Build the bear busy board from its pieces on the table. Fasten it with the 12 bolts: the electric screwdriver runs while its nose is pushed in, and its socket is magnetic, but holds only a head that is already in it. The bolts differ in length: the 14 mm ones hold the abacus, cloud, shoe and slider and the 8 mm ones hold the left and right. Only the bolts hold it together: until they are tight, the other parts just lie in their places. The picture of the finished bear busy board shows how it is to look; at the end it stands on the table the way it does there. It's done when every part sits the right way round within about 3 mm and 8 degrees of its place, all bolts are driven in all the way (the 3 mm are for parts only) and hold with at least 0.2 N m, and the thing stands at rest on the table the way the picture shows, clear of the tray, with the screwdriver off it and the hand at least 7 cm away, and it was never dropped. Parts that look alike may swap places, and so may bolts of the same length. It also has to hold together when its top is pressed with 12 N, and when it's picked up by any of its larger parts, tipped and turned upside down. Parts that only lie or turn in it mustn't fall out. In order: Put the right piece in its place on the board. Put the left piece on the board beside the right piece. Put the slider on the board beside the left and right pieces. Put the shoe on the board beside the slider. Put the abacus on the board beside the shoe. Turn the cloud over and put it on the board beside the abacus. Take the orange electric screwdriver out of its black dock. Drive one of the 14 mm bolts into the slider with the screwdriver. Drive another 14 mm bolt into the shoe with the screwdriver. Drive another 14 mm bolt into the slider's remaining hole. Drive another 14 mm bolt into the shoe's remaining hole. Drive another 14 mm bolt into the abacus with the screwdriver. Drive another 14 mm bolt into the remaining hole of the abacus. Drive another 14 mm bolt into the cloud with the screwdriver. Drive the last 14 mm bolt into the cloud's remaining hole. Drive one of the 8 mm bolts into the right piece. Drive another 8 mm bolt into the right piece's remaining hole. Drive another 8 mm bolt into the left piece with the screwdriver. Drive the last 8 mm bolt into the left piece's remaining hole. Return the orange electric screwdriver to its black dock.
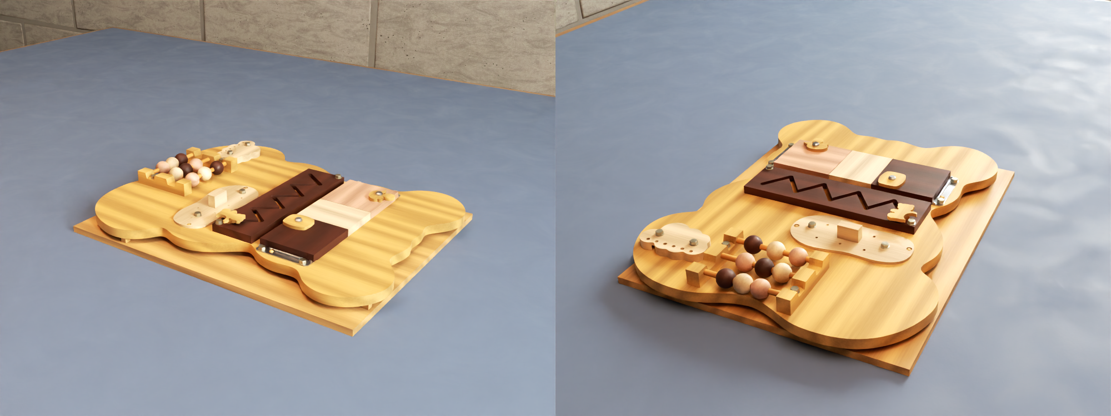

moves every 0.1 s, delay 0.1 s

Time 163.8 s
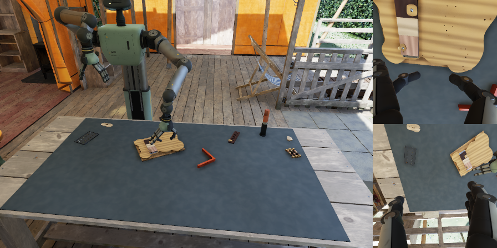C531 R373616575500600500599500489126t500425645i523574647m500574647r477574647e329540633 L471719567493600498591507540054t500537633i523400632m500465636r477397629e505616630

B500556500
B500558500
B500562500
B500562500
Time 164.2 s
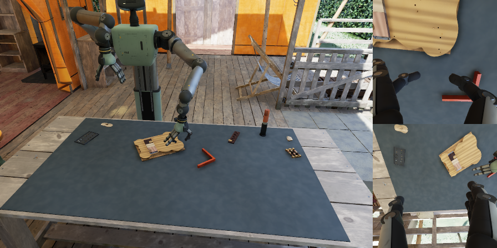C531 R398616572500600500599500489126t500425645i523574647m500574647r477574647e355540630 L497719564493600498592507540054t500537633i523400632m500465636r477397629e531616627

B500563500
B500563500
B500564500
B501563500
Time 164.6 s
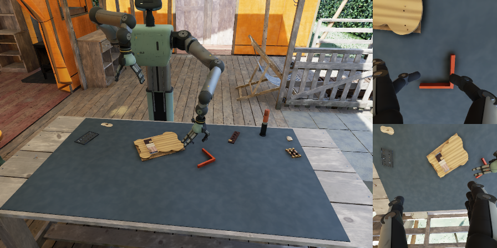C531 R426616569500600500599500489126t500425645i523574647m500574647r477574647e383540627 L525719561493600498591507540054t500537633i523400632m500465636r477397629e559616624

B501561500
B500560500
B500557500
B500554500
